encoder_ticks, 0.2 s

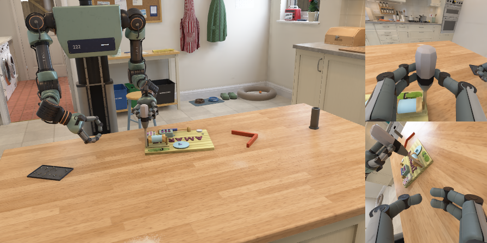R joints 15 -2 78 53 -93 53, 499 -31 106, -1 82 -57, 65 -43 -63, 14, tips 0 -16 129, 12 15 130, -12 15 130. L joints -20 0 114 44 -27 43, 517 161 166, 91 -32 -27, -33 -94 0, 27, tips 0 21 144, 12 -23 146, -12 -23 146. Torso joints 762. Base. Camera 1845 -94 617, -89 29 -34, 32 95 -4
2223,2024,2939,2653,995,2645,14,0,-16,129,12,15,130,-12,15,130,1818,2044,3344,2549,1735,2541,27,0,21,144,12,-23,146,-12,-23,146,762,0,0,2048

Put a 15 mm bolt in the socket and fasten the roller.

2224,2024,2937,2653,995,2645,14,0,-16,129,12,16,130,-12,15,130,1817,2042,3337,2554,1737,2531,13,0,-9,129,12,3,136,-12,3,136,762,0,0,2048
